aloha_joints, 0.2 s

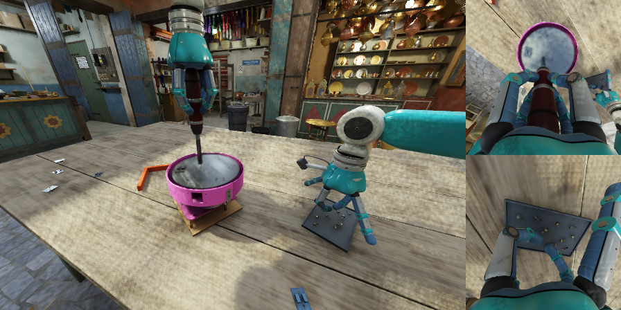R joints 53 36 -58 83 63 -87 120, 490 -196 35, 0 0 -100, 36 -93 0, 8, tips 0 -11 111, 96 0 108, 0 10 111, -93 0 112. L joints 94 43 -77 85 -80 89 48, 503 137 272, 0 1 -100, 97 -23 0, 22, tips 0 17 123, 18 0 122, 0 -18 122, -18 0 122. Torso joints 456. Base. Head 7 25. Camera 168 12 322, 90 11 -42, 13 -99 0
[1.637, 0.753, -1.344, 1.492, -1.405, 1.560, 0.835, 0.18, 0.000, 0.017, 0.123, 0.018, 0.000, 0.122, 0.000, -0.018, 0.122, -0.018, 0.000, 0.122, 0.931, 0.627, -1.011, 1.450, 1.096, -1.520, 2.101, 0.06, 0.000, -0.011, 0.111, 0.096, 0.000, 0.108, 0.000, 0.010, 0.111, -0.093, 0.000, 0.112, 0.456, 0.000, 0.000, 0.000, 0.127, 0.436]

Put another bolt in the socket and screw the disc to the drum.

[1.631, 0.751, -1.346, 1.493, -1.409, 1.555, 0.835, 0.06, -0.001, -0.005, 0.109, -0.014, -0.004, 0.098, -0.004, 0.017, 0.095, 0.018, -0.004, 0.094, 0.931, 0.627, -1.011, 1.450, 1.096, -1.521, 2.101, 0.06, 0.000, -0.011, 0.111, 0.096, 0.000, 0.108, 0.000, 0.010, 0.111, -0.096, 0.000, 0.108, 0.456, 0.000, 0.000, 0.000, 0.126, 0.436]
